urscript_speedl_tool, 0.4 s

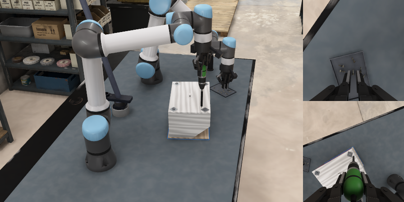R 189 755 1459, 0 100 0, -60 0 -80, 35. L 386 1088 1894, -4 100 -2, -92 -4 -38, 12. Camera 1143, -3 53 85, 100 6 0

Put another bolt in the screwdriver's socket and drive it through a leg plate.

speedl(in_tool([0.009, 0.011, 0.013, 0.00, 0.00, 0.00]), a=5) # right
rq_move(180) # right
speedl(in_tool([-0.001, -0.003, 0.004, 0.00, 0.00, 0.00]), a=5) # left
rq_move(220) # left
